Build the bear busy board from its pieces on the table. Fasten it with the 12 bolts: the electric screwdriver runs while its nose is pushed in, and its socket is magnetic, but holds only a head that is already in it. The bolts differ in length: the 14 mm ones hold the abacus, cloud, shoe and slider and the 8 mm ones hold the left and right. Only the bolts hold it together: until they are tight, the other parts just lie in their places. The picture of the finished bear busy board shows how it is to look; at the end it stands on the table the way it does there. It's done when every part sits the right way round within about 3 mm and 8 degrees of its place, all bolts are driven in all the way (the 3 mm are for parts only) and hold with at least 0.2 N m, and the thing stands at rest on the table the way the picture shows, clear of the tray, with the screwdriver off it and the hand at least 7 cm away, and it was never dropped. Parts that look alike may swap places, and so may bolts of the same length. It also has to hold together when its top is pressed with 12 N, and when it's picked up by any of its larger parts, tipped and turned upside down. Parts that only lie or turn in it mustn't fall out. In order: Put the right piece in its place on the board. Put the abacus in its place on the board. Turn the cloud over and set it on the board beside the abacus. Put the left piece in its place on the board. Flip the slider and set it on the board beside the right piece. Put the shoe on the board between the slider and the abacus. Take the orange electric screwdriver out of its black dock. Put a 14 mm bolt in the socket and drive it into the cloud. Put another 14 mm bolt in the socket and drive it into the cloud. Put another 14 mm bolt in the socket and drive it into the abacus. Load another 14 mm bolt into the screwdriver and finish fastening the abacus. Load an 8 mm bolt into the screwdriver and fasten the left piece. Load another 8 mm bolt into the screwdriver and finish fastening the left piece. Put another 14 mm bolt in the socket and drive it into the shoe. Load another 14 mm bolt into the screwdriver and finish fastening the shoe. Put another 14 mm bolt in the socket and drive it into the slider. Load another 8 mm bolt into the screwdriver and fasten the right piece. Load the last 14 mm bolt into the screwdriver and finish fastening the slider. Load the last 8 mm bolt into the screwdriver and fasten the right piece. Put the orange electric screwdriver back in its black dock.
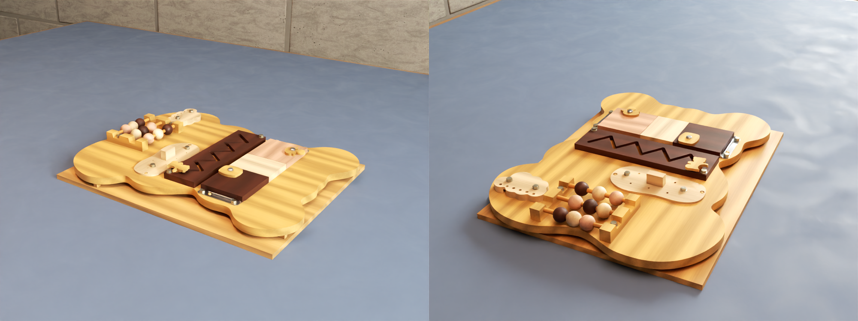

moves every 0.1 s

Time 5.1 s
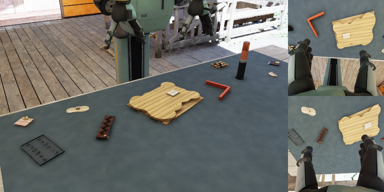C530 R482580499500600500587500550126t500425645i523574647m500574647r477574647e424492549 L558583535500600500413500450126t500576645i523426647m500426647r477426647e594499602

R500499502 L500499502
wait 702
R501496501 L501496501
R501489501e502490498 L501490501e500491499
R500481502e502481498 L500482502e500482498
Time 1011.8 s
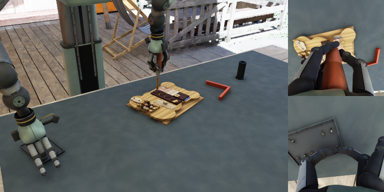C530 R412657422516599497557489419007t500487629i523603629m500512631r477601630e361549476 L520626542508600503586492551027t500515644i523500646m500470647r477499646e565520580

hold
hold
hold
hold
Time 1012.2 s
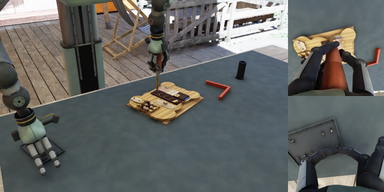C530 R412657422516599497557489419007t500487629i523603629m500512631r477601630e361549476 L520626542508600503586492551027t500515644i523500646m500471647r477499646e565520580

L501503502
hold
L500502502
hold
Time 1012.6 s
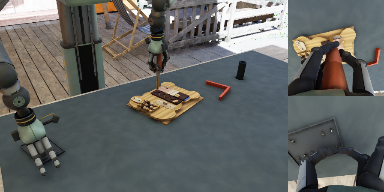C530 R412657422516599497557489419007t500487629i523603629m500512631r477601630e361549476 L520626542508600503586492551027t500515644i523500646m500470647r477499646e565520580

hold
Le500530514
hold
L501503502
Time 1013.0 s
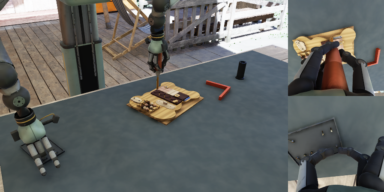C530 R412656423516599497557489419007t500487629i523603629m500512631r477601630e361548476 L520626542508600503586492551027t500515644i523500646m500471646r477499646e565528584

R500501501 L500503502
R499506500
R499510499
R500511500
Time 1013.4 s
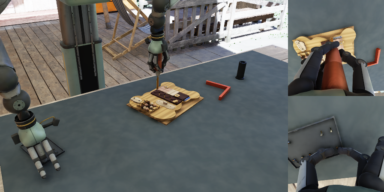C530 R412660422516599497557489418007t500487629i523603629m500512631r477601630e363550476 L520627542508600503586492551027t500515644i523500646m500471646r477499646e565528584

R501509501 L500503502
R500508502
hold
Rt500498503m500502502
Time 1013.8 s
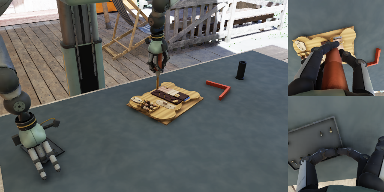C530 R412661422516599497557488418005t500488626i523603629m500511629r477601630e365551476 L520627542508600503586492551027t500515644i523500646m500471646r477499646e565528584

R500507501 L500503500
Rt500497505 L500504501
R500506501m500503503 L500503501
Rt500496505
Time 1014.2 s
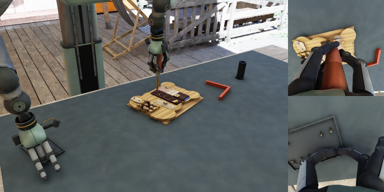C530 R412661422516599497557489418005t500488627i523603629m500511629r477601630e365551476 L520627542508600503586492551027t500515644i523500646m500470646r477499646e565528584

R500505501t500499503m500500502r500501499 L500503501
Rt500499502m500500501 Li500501500r500499501
Rt500501501i500496503m500497499r500499501
Rt500502500i500494505m500495498r500495504
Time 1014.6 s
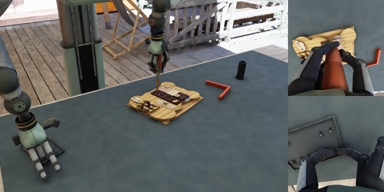C530 R412661422516599497557489418002t500489626i523601631m500509628r477600631e365551476 L520627542508600503586492551027t500515644i523500646m500470646r477499646e565528584

R500506502i500494505r500492506 Lr500500499
Rt500501501i500494505r500493506
Rt500501502i500494505m500498500r500493505
Ri500493505r500493504 L500503501r500499501
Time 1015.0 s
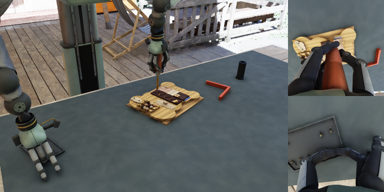C530 R412661422515599497557489418000t500490625i523594636m500506628r477592638e365551476 L520627542508600503586492551027t500515644i523500646m500470646r477499645e565528584

R500505501i500493504r500493504
Ri500493504r500494504
Ri500493504r500493504
Ri500493504
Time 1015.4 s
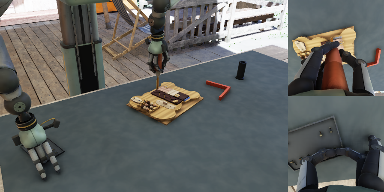C530 R412661422516599497557488419000t500490625i523585641m500506628r477588640e365551476 L520627542508600503586492551027t500515644i523500646m500470646r477499646e565528584

Ri500493504m500497499r500495503 L500504501
Rt500502501r500494503e503523512
Ri500496502 L500503501
hold
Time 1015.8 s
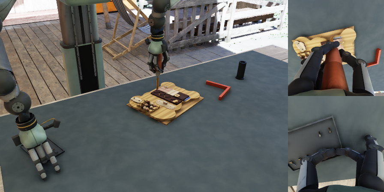C530 R412661422516599496557488419000t500490626i523580644m500506628r477586641e364556479 L520627542508600503586492551027t500515644i523500646m500470646r477499646e565528584

R499503503501500500500r500494503
R499500504r500493503
R500496503 Lr500500499
R500491503m500496498r500493503
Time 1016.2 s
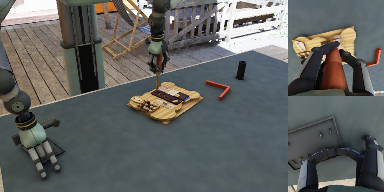C530 R412660422516599497557488418000t500491627i523579645m500506628r477582643e363556479 L520627542508600503586492551027t500515644i523500646m500471646r477499646e565528584

R499486502t500502500i500499500m500496499
R499484501r500497502 Lr500499501
R500490500t500503500
Rt500503499m500496498
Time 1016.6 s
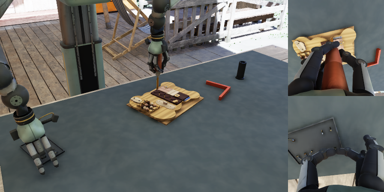C530 R412655422516599497557488418000t500491628i523578645m500506629r477578645e361554479 L520627542508600503586492551027t500515644i523500646m500470646r477499646e565528584

hold
Rt500503498m500495497
hold
hold
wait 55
